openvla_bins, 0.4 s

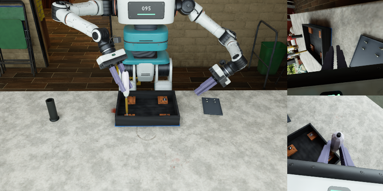R -77 -35 1082, 44 90 3, -73 38 -57, 28. L 288 -17 1298, -74 60 30, 64 50 58, 10. Base. Camera 781, 0 -83 -56

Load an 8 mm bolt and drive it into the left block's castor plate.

127 137 132 128 128 128 0 138 131 131 93 175 127 20 128 128 128
